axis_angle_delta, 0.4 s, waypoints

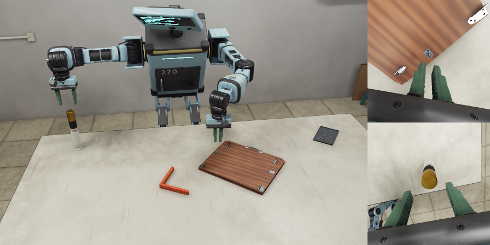R 521 -538 264, 0 0 -100, 0 -100 0, 58. L 659 147 90, 1 -1 -100, -8 -100 1, 12. Base. Camera 1973 -93 995, -85 5 -52, 8 100 -3

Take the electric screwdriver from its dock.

right position: 0.0 -0.1 -1.3
left position: 0.0 0.0 0.0
